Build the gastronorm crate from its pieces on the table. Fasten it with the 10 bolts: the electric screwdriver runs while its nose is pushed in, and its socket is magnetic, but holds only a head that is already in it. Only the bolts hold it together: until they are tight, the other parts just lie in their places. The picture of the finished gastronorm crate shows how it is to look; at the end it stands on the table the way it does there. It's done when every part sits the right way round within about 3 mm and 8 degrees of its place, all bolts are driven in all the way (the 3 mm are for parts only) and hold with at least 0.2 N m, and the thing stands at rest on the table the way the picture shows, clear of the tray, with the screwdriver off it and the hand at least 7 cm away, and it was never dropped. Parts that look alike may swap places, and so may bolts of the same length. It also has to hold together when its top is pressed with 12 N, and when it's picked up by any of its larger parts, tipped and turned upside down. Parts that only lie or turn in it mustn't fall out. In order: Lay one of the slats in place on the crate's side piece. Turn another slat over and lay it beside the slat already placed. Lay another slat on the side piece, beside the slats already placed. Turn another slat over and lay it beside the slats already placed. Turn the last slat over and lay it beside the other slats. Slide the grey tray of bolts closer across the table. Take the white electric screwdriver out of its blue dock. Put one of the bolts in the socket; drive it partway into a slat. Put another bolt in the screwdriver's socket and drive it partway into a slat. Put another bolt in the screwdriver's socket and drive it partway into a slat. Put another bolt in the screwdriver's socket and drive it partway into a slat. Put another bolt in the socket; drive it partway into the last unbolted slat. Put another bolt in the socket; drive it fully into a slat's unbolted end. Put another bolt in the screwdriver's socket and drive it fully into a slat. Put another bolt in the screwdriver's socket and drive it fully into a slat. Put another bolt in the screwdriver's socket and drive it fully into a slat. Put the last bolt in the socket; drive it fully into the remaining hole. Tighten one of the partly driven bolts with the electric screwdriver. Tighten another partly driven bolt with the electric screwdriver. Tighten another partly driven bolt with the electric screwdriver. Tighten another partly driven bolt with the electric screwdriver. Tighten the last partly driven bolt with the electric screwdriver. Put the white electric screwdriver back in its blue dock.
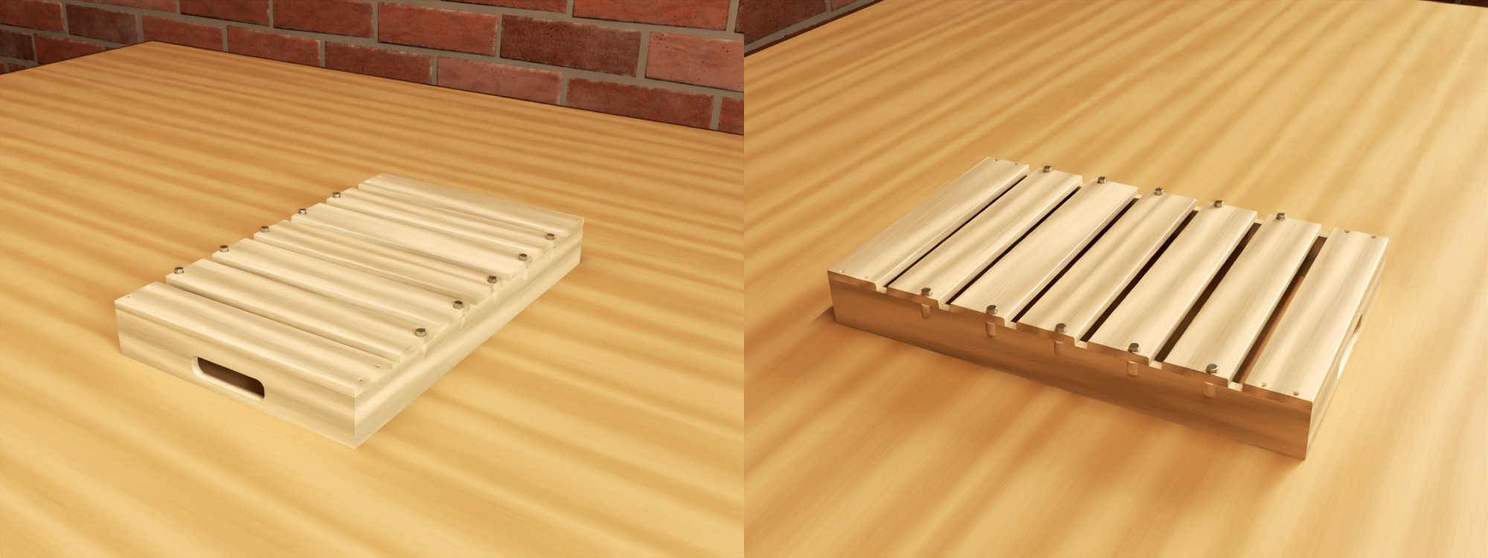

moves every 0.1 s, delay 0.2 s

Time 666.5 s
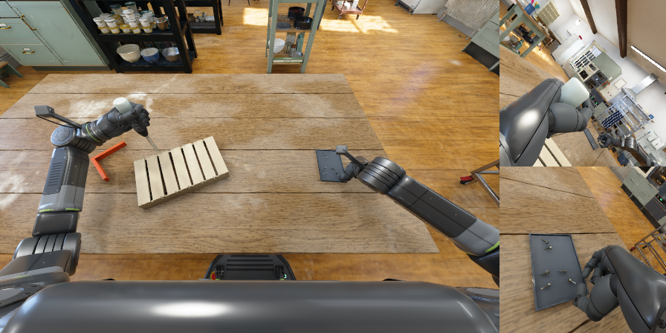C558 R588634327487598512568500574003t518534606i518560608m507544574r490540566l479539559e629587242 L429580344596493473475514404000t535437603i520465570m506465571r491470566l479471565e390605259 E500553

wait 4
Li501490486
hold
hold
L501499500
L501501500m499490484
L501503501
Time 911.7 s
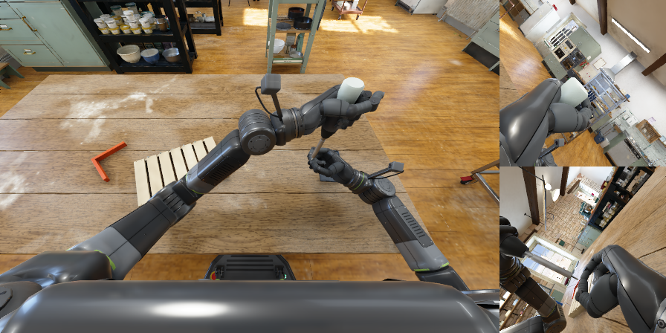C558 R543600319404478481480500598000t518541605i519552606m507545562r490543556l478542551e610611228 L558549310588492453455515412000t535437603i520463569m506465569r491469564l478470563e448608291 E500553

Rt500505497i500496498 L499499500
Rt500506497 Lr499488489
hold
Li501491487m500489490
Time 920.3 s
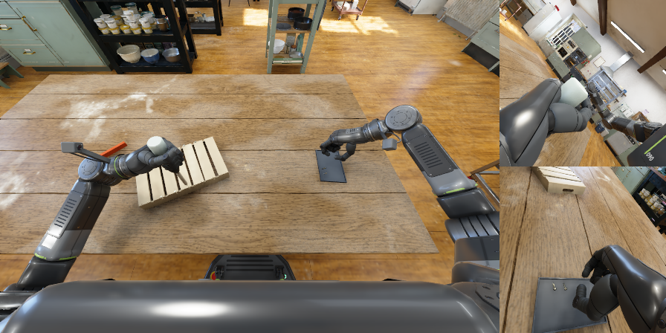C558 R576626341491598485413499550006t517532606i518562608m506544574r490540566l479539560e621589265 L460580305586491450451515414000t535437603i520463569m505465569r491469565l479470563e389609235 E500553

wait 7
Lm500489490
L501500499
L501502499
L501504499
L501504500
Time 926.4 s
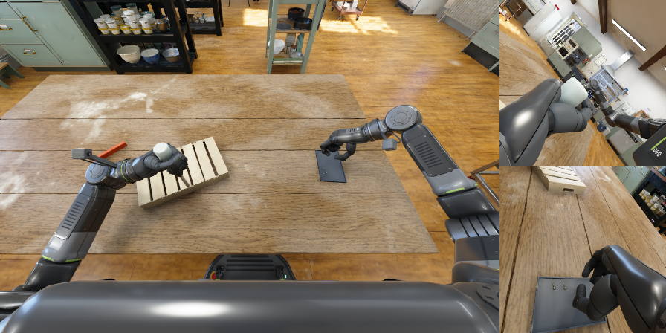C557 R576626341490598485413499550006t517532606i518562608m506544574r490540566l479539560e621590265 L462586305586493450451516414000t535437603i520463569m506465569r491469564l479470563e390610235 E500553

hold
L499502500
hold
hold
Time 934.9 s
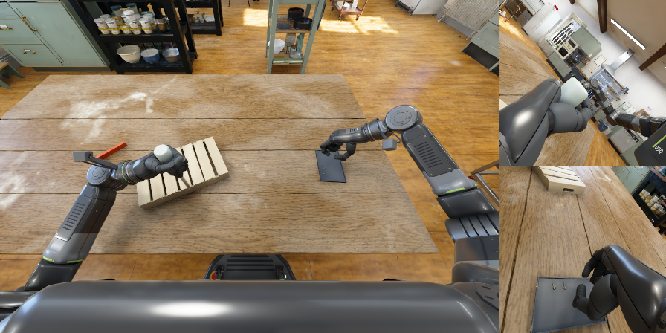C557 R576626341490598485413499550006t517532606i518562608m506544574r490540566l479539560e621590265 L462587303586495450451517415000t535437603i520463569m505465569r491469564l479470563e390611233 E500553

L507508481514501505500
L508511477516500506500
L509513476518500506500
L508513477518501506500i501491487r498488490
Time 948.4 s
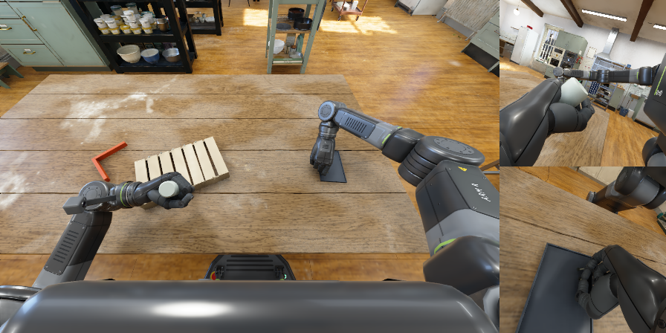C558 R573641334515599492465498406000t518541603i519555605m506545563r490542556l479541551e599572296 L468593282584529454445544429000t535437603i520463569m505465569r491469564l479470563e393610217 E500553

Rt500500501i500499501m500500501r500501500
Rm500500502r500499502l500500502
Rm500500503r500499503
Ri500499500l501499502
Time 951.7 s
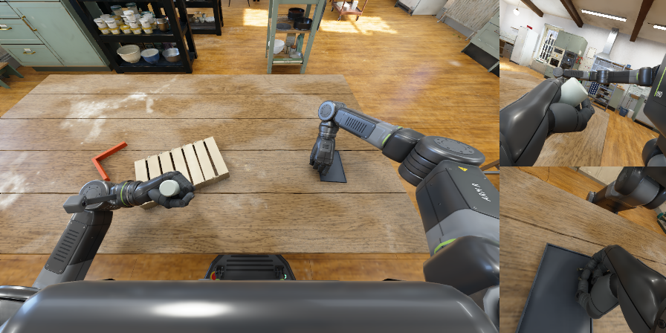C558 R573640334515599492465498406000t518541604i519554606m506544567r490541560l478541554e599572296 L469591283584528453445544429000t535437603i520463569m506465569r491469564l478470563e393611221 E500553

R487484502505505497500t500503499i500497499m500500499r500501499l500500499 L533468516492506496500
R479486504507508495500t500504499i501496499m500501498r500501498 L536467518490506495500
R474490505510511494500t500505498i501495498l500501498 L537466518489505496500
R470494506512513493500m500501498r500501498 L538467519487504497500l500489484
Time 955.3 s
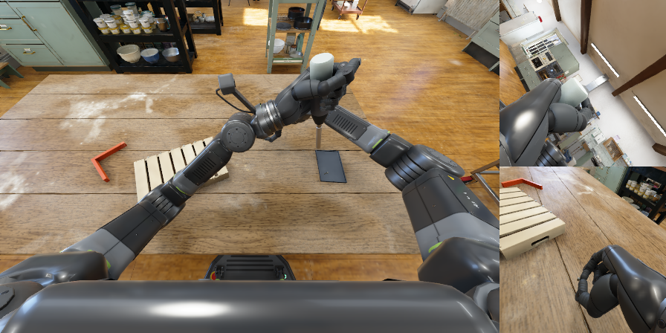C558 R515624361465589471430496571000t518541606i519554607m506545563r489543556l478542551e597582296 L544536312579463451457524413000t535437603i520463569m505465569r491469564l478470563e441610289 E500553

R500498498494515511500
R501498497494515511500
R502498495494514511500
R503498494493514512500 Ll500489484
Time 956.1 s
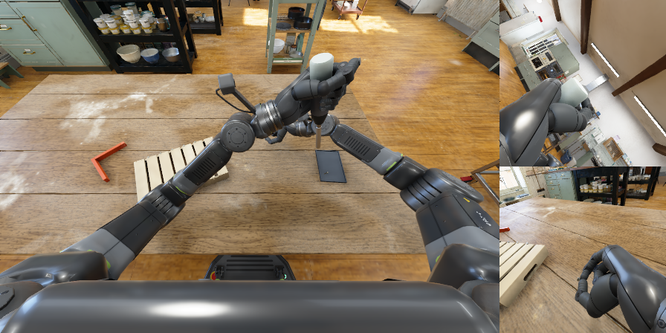C558 R516622359429567479467494594000t518541606i519554607m506545563r489543556l478542551e608587284 L544536312579463451457523413000t535437603i520463569m505465569r491469564l479470562e440610289 E500553

R508494486493511514500 Lm500488491
R509493485494511515500
R511492482495509516500
R513491479495507517500
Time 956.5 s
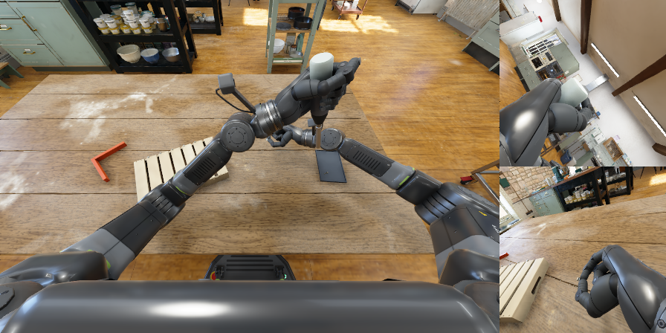C558 R519620355414550487485499599000t518541606i519554607m506545563r489543556l478542551e614590275 L544536312579463451457524413000t535437603i520463569m505465569r491469564l479470562e440610289 E500553

R516489476495505518500
R518488472496503519500
R521487468497500519500
R523486466498497519500
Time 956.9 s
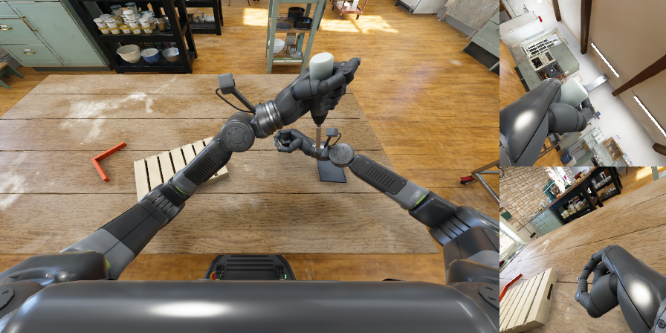C558 R525616346404527494494504600000t518541606i519554607m506545563r489543556l478542551e618596260 L544536312579463451457524413000t535437603i520463569m506465569r491469564l479470562e440610289 E500553

R524484465499495519500
R523483464500492519500 Lm500489490
R524483464500490519500e489516464
R521483468500490516500e487514471 Ll499489485
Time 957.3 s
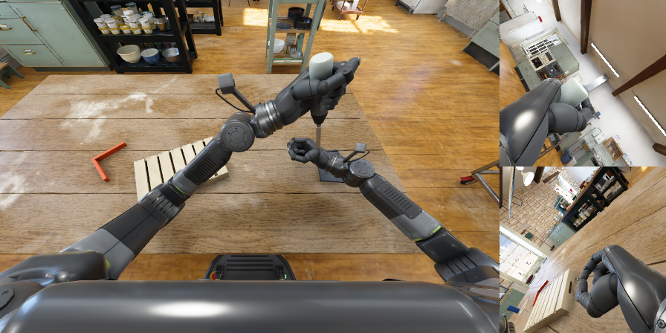C558 R534609333401501490490505599000t518541606i519554607m506545563r489543556l478542551e616604241 L544536313579463451457524413000t535437603i520463569m506465569r491469564l479470562e440610290 E500553

R517484474500492513500e488512478
R511486482501494509500e490509487
R505490490500496505500e492508493 Lr498488489
R501493495500497502500
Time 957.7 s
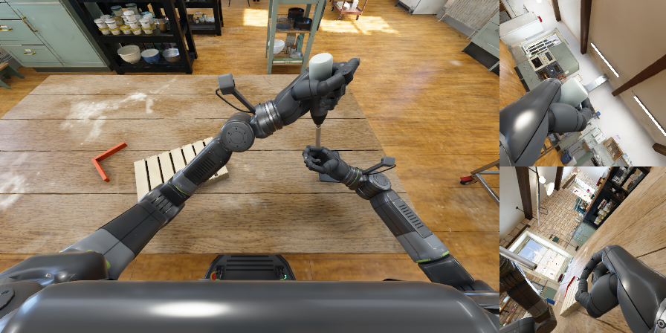C558 R540605317404481478478501598000t518541606i519554607m506545563r489543556l478542551e610611228 L541539309579463452458524413000t535437603i520463569m506465569r491469564l478470563e438612285 E500553

hold
Rt501506496
hold
Ri500495498
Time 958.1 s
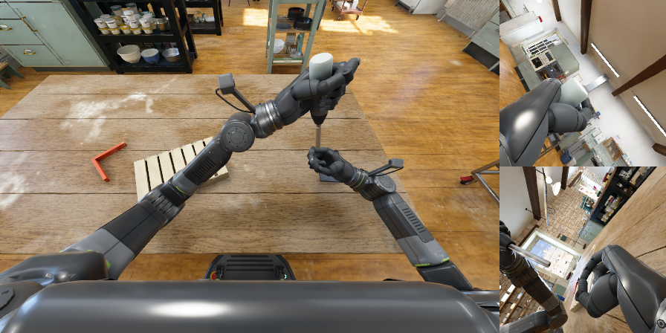C558 R544600319405478476475501597000t518541606i519554607m506545563r489543556l478542551e611610231 L544536313579463451457524413000t535437603i520463569m506465569r491469564l478470563e440610290 E500553

hold
Lr499488490
hold
hold
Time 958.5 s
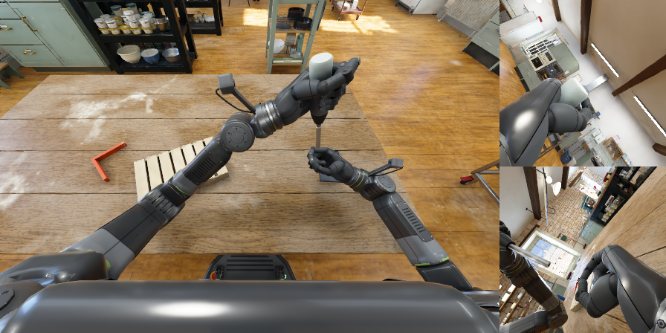C558 R544600319405478476475500597000t518541606i519554607m506545563r489543556l478542551e611610231 L544536313579463451457524413000t535437603i520463569m505465569r491469564l478470563e440610290 E500553

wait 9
Lm499488491
Ll500489485
hold
R499499499500501500500
R499499499500503500500 L501500499501500501500
R499499499500507500500 L505501499501499503500
R499499499500511500500 L510504499501497506500
R498499499500513500500 L514506499501496509500
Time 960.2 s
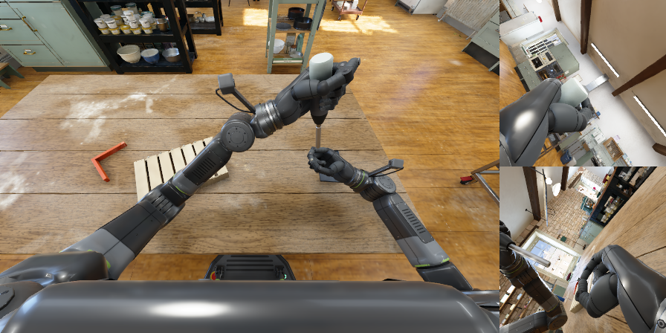C558 R544600319405478478478501598000t518541606i519554607m506545563r489543556l478542551e610610228 L544537313579464451457524413000t535437603i520463569m505465569r491469564l479470563e441610290 E500553

R498499499500512500500 L517508499501495511500
R499499499500509500500 L519509498502495511500
R499499499500505500500 L518510498502494511500m500489490e517500498
L517511498501494512500e511496503
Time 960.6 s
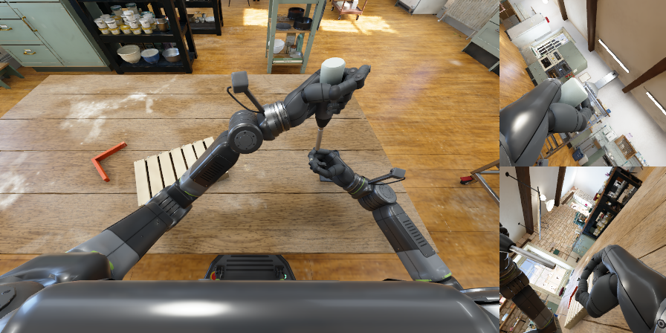C558 R543600319403478495494501600000t518541606i519554607m506545563r489543556l478542551e608611221 L551540312586474455459519411000t535437603i520463569m505465569r491469564l479470563e449612288 E500553

L513510499501495510500e505494506
L510510499501497508500e501495507
L506509499501498505500
L503508499501499503500
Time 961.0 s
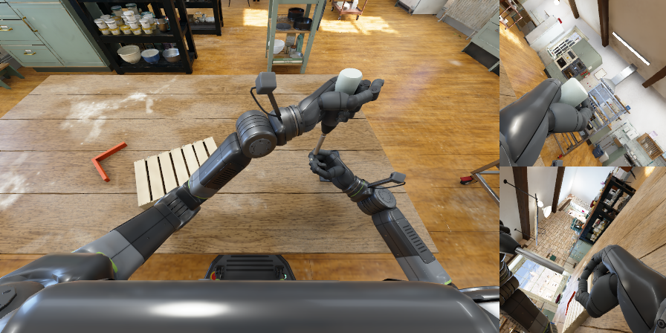C557 R543600319402478497497501600000t518541606i519554607m506545563r489543556l478542551e607612220 L558546312591487462464515408000t535437603i520463569m505465569r491469564l479470563e451610289 E500553

L501506499
L499504500
L499502500500500501500
hold
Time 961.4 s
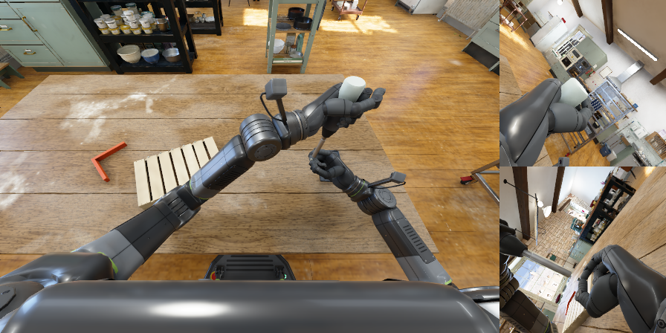C558 R543600319402478497497501600000t518541606i519554607m506545563r489543556l478542551e607611220 L560549312592491463464515408000t535437603i520463569m505465569r491469564l479470563e451611288 E500553

R499498500 L499499499
hold
hold
hold
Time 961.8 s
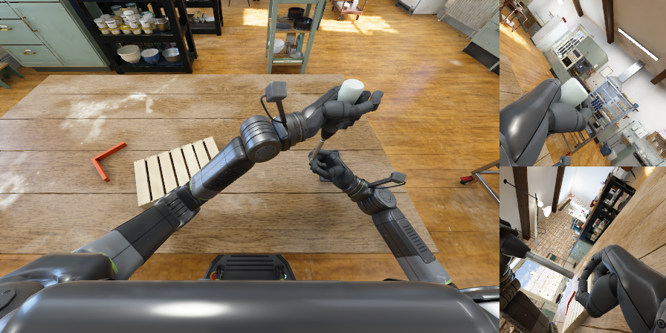C558 R543600319402478497497501600000t518541606i519554607m506545563r489543556l478542551e607611220 L560550312592491463464514408000t535437603i520463569m505465569r491469564l479470563e451611288 E500553

hold
L499499500
Ri501496498 Ll499489485
hold
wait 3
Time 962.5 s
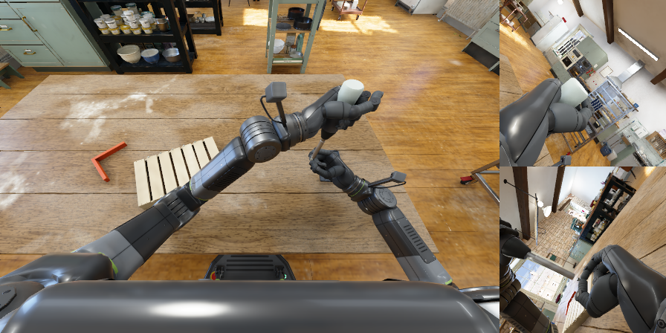C558 R543600319402478497497501600000t518541606i519554607m506545563r489543556l478542551e607611220 L560550312592491463464514408000t535437603i520463569m505465569r491469564l478470563e451611288 E500553

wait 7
Li501491488
hold
hold
L498499500
L498500500m500489491
L497502500e496500500
L497504500
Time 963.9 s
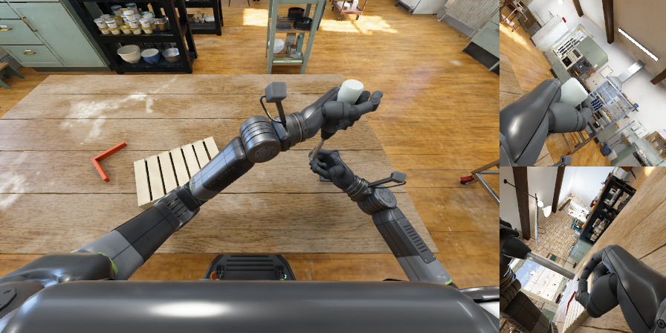C558 R543600319402478497497501600000t518541606i519554607m506545563r489543556l478542551e607611220 L559550312592491463464514408000t535437603i520463569m505465569r491469564l478470563e450611288 E500553

L497504500
L498504500
L499502500
hold
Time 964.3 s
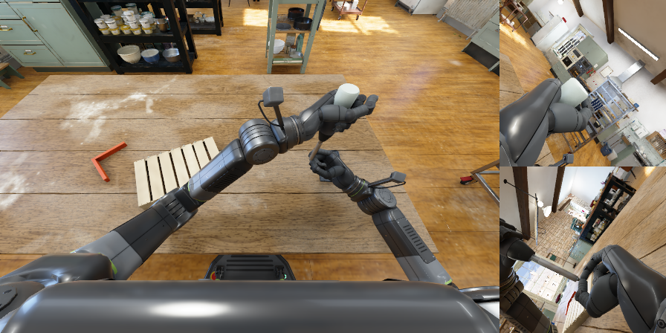C557 R543600319402478497497501600000t518541606i519554607m506545563r489543556l478542551e607611220 L559552312592491463464515408000t535437603i520463569m506465569r491469564l478470563e449612288 E500553

L499501500
hold
Ll500489484
L499499500
L499497500
Rt502506496 L499495500i500491487
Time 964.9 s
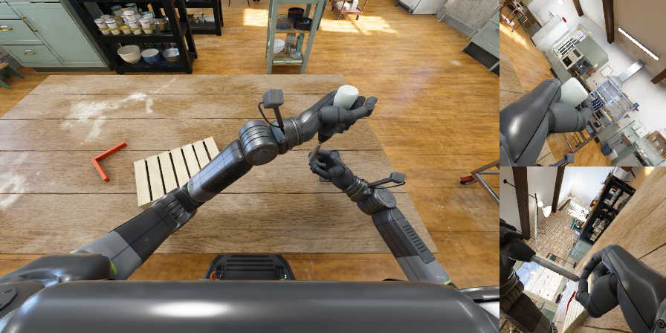C557 R543600319402478497497501600000t517541606i519554607m506545563r489543556l478542551e607612220 L559553312592491463464515408000t535437603i520463569m506465569r491469564l479470563e449612288 E500553

L498492500
L498489500
L499488499i501491487
L499490499
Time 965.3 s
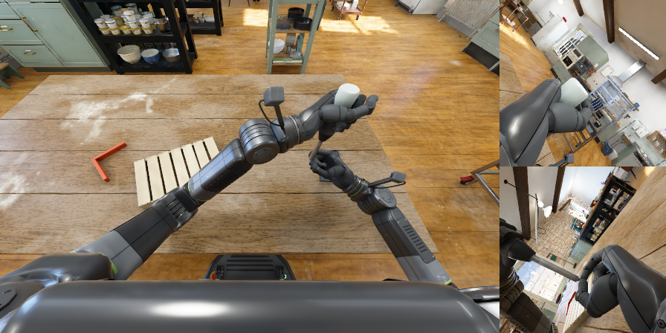C557 R543600319402478497497501600000t518541606i519554607m506545563r489543556l478542551e607611220 L559551312592491463464514408000t535437603i520463569m506465569r491469564l479470563e450611288 E500553

L499493499m500489490l499489484
R499501500
hold
L499498500r498488490
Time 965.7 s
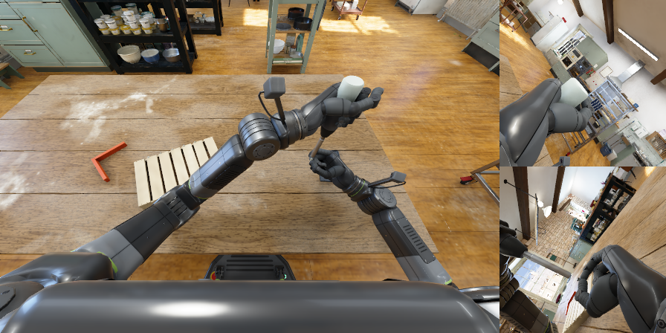C557 R543600319402478497497501600000t518541606i519554607m506545563r489543556l478542551e607611220 L559548312592491463464514408000t535437603i520463569m506465569r491469564l478470563e451610289 E500553

hold
hold
hold
hold
hold
hold
hold
hold
hold
Lr499488489
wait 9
R499498499500505500500 L499500499r498488490
R499498499500509500500 L499501500
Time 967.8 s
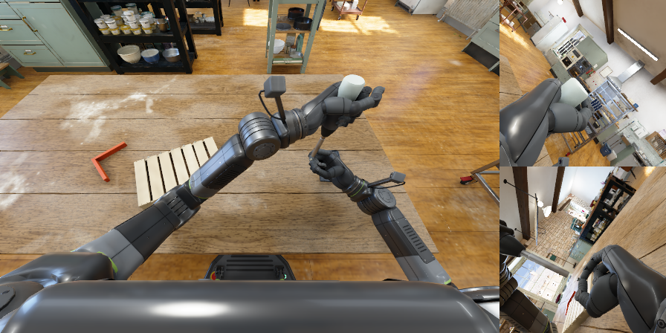C557 R543600319402478497497501600000t518541606i519554607m506545563r489543556l478542551e607612220 L559548312592491463464514408000t535437603i520463569m506465569r491469564l478470562e451610289 E500553

R499499499500507500500 L498502500
L498503501
hold
hold
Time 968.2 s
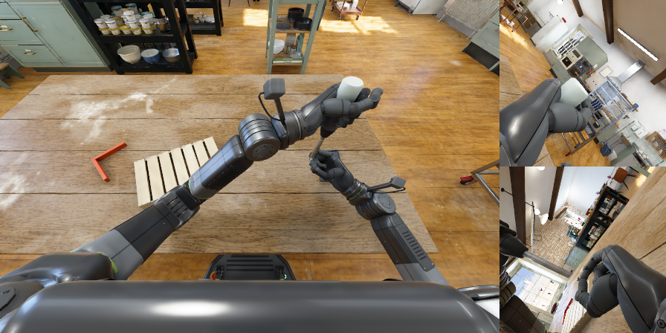C557 R543600319403478506506501600000t518541606i519554607m506545563r489543556l478542551e605612217 L559549312592491463464515408000t535437603i520463569m506465569r491469564l478470562e450611289 E500553

hold
hold
Lm499489491
Lr499488490
hold
hold
hold
Li502491487
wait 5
Li501491486l500489485
Lm500489490
hold
hold
hold
hold
Li500491487
L500500499e499499501
L500502499
L500505500
R499499500 L499506500
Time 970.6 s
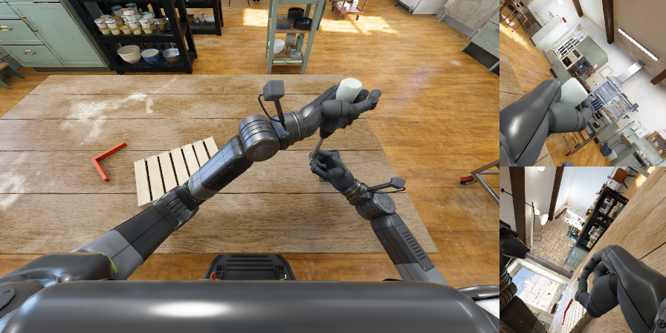C557 R543600319403478505505501600000t518541606i519554607m506545563r489543556l478542551e605612217 L559550312592491463464514408000t535437603i520463569m505465569r491469564l479470563e450611289 E500553

L499505500
L498503500
L499502500
Li501491487
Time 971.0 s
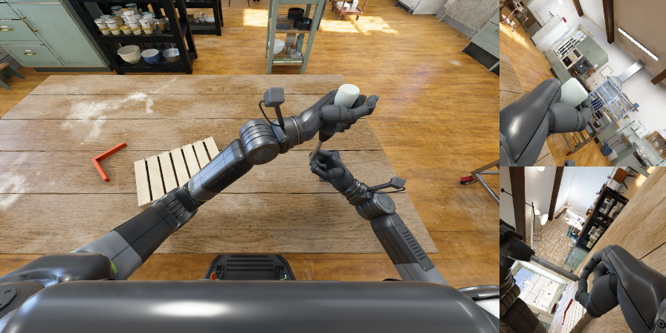C558 R541603316403478505505501600000t518541606i519554607m506545563r489543556l478542551e603615213 L557555309592491463464515408000t535437603i520463569m505465569r491469564l479470563e446614283 E500553

hold
hold
Lr499488489l499489485
R499498500 L499498500m500488491
L499495500
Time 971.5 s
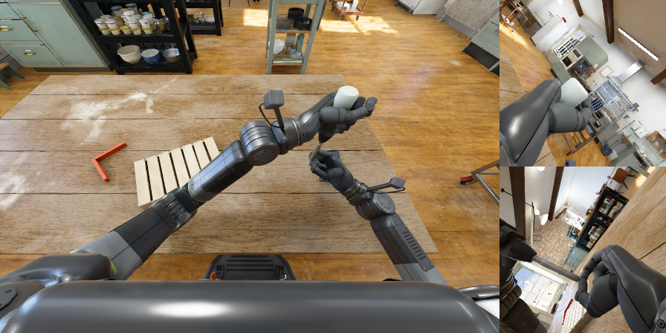C558 R541603316403478505505501600000t518541606i519554607m506545563r489543556l478542551e603615213 L557556308592491463464515408000t535437603i520463569m505465569r491469564l479470563e446614283 E500553

L499493500
L499490499
L499488499
L498489500
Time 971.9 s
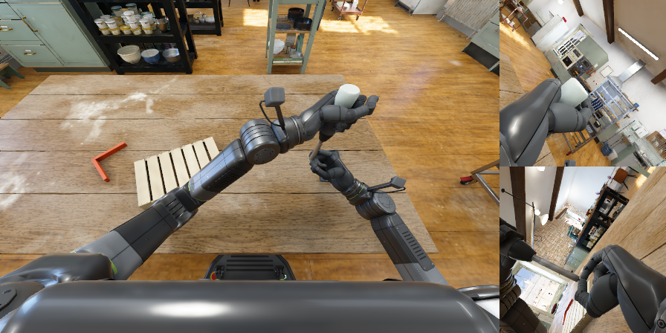C558 R541602316403478505505501600000t519541606i519554607m506545563r489543556l478542551e603615213 L557554309592491463464514408000t535437603i520463569m506465569r491469564l478470563e447614284 E500553

Rt500507496 L498492500
R499500500t500505498i501495498 Lr498488490
L499497499
R499499500i501495497 L499499500m500489490
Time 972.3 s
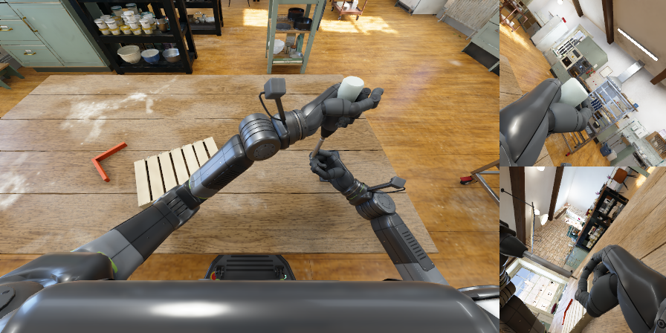C558 R541602316403478505505501600000t519542605i519553607m506545563r489543556l478542551e603615213 L557551308592491463464514408000t535437603i520463569m506465569r491469564l478470563e448613285 E500553

Rt499505497i500494497
hold
hold
hold
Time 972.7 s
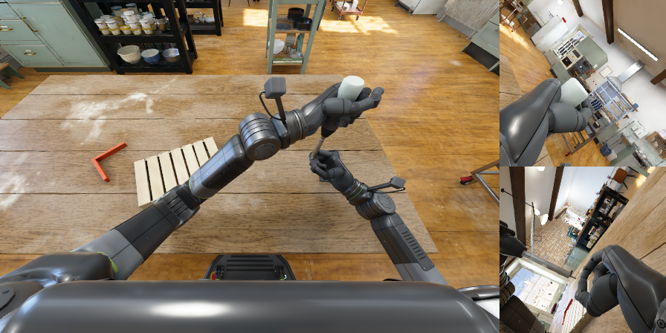C558 R541602316403478505505501600000t518542606i519553608m506545563r489543556l478542551e603615213 L557551309592491463464514408000t535437603i520463569m506465569r491469564l478470563e448613285 E500553

hold
Rt500506497
hold
hold
hold
Lr499488489
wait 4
Ll500489484
hold
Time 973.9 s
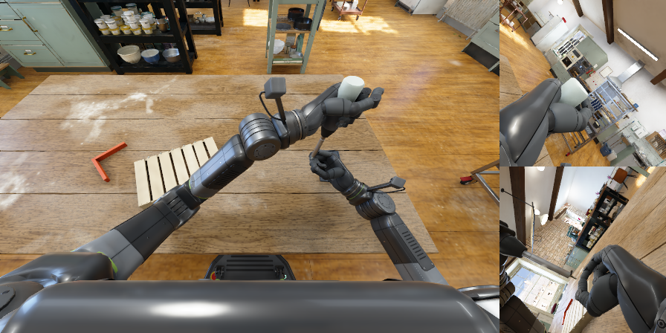C558 R541602316403478505505501600000t518542606i519553608m506545563r489543556l478542551e603615213 L557551309592491463464514408000t535437603i520463569m506465569r491469564l478470563e448613285 E500553

hold
hold
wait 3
Lr498488490
hold
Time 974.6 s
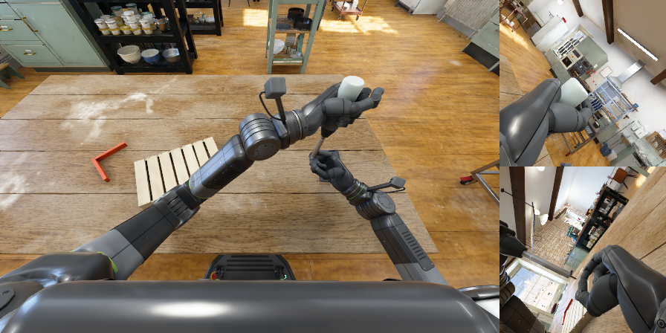C558 R541602316403478505505501600000t518542606i519553608m506545563r489543556l478542551e603615213 L557551309592491463464514408000t535437603i520463569m506465569r491469564l479470562e448613285 E500553

Ll499489485
hold
Li502491487
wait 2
Li501491487
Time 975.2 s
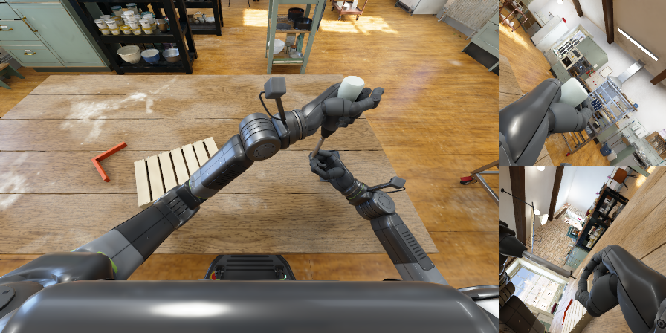C558 R541602316403478505505501600000t518542606i519553608m506545563r489543556l478542551e603615213 L557551309592491463464514408000t535437603i520463569m506465569r491469564l478470562e448613285 E500553

Lr499488490
hold
hold
hold
hold
Lm499489491
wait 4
Li500491487
hold
hold
hold
Li501491487
hold
hold
hold
Lm500489490
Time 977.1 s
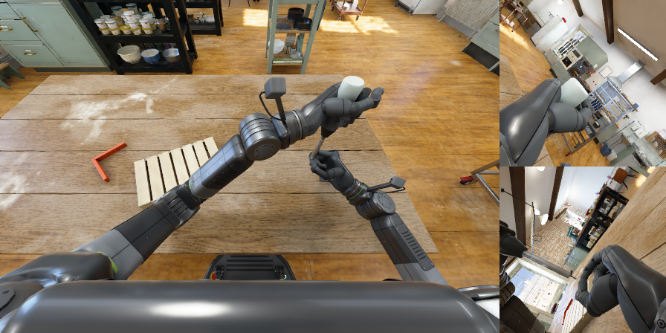C558 R541602316403478505505501600000t518542606i519553608m506545563r489543556l478542551e603615213 L557551309592491463464514408000t535437603i520463569m505465569r491469564l478470563e448613285 E500553

hold
hold
hold
hold
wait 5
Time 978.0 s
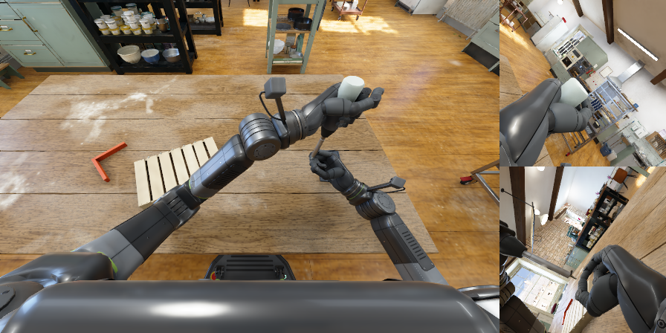C558 R541602316403478505505501600000t518542606i519553608m506545563r489543556l478542551e603615213 L557551309592491463464514408000t535437603i520463569m505465569r491469564l478470563e448613285 E500553

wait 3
Lr498488489
hold
hold
Lm500488491
hold
hold
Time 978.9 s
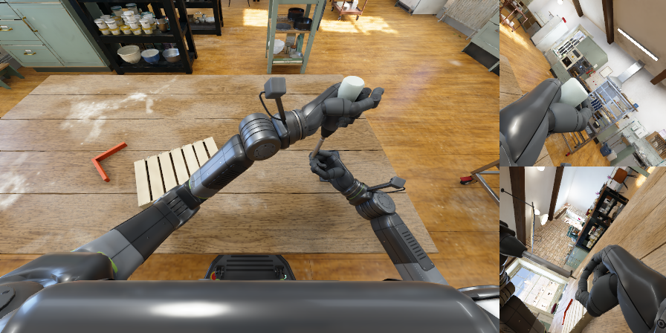C558 R541602316403478505505501600000t518542606i519553608m506545563r489543556l478542551e603615213 L557551309592491463464514408000t535437603i520463569m505465569r491469564l478470563e448613285 E500553

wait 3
Lr499488490l500489484
hold
hold
Lm500489490
Rt500504497i501495497
R501501500500500498500t500505497i501494497 L493499500500501501500
R504503501501499495500 L486500500499502503500
R509508503502498491500t500504498i501496497m500500502r500500502l501499501 L474503501497503505500
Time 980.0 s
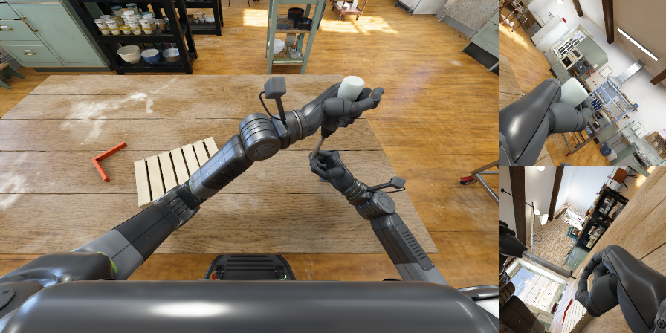C558 R541602316403478505505501600000t518542606i519553608m506545563r489543556l478542551e603615213 L557551309592491463464514408000t535437603i520463569m506465569r491469564l479470562e448613285 E500553

R513512504503497487500t499500499i500499498m500497504r500499504l501498505 L464506502496505506500e454487512
R516515504504497483500t499496500i500503499m500499507r501498508 L455508503495506507500e439480513
R518515504504497481500t499497500i500502500r500499505l501498507 L449508503495507507500
R518513503503497481500t500495501i500504501m500500504 L445509501496507507500
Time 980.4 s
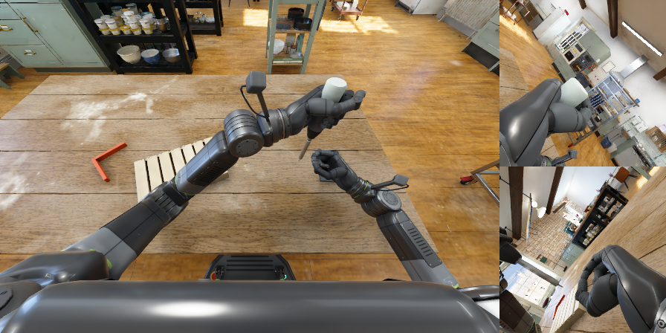C558 R545607317400492502502497600000t518542606i519553608m507543566r490542559l478540554e609610216 L545554309591495459459508409000t535437603i520463569m506465569r491469564l479470562e431608289 E500553

R517511502503497481500m500500502r500500502 L444510499498507506500
R516509502503497480500t500497500i499503500m500500502r500500502 L445512498499506504500l499489485
R514507501503497480500t500498500m500501504r500500502 L446514498500505502500
R513505501502497480500t500498500m500500502r500500502e523469509 L447515497501504500500
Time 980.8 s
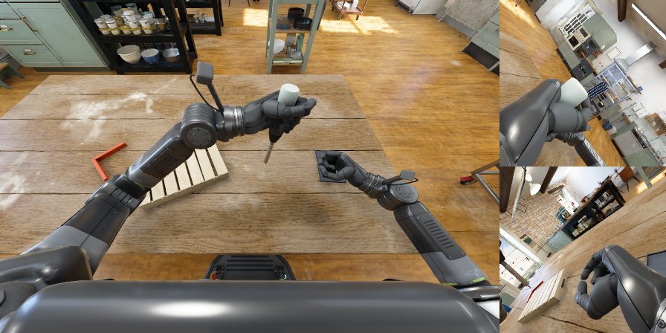C557 R556612322402519498497493600000t518537606i519557608m507543571r490541564l479539559e620600223 L526556313587500451451499413000t535437603i520463569m506465569r491469564l479470562e408599289 E500553

R512504501502497480500t500498500i500501500m500500502 L447514497502503499500
R510503501502497481500r500499501 L447514497503502497500i502491487
R508503501502497481500i500501500 L447516497504501496500
R508504502502498480500t500499500 L446518498504500494500
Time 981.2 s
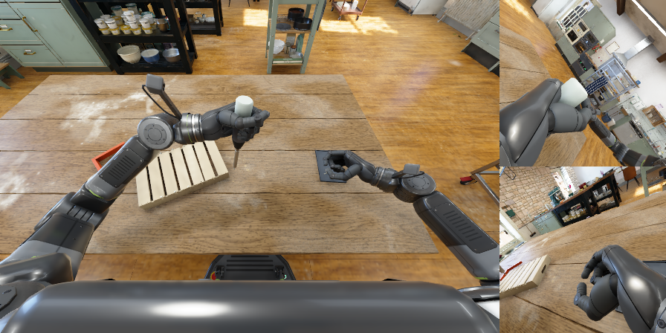C558 R559617318411546495490491599001t518535606i518559608m507543573r490541566l479539559e626590223 L502564308585500448448500415000t535437603i520463569m506465569r491469564l478470562e391603269 E500553

R508506503502498480500 L448517499504499493500i501491487
R508507504501497480500 L451518498504499493500
R508508505501497480500 L457518496503499494500l500489485
R508509507501497480500 L467518497502499495500
